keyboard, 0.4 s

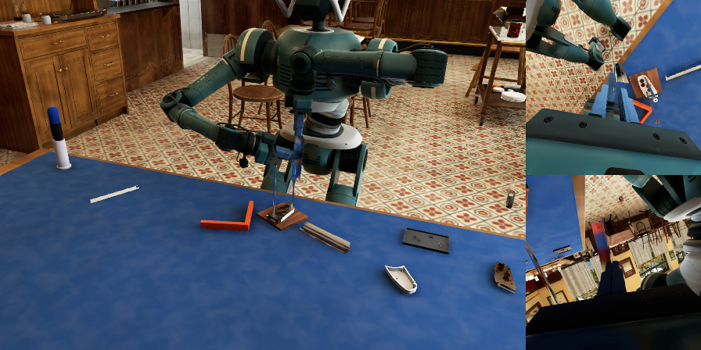R 101 533 1210, 95 30 11, -6 -17 98, 0. L 107 442 1196, -3 99 17, 5 17 -98, 20. Base. Camera 670, 1 44 90, 100 -1 0

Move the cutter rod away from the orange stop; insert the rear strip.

L> a1 f28 w5 x20
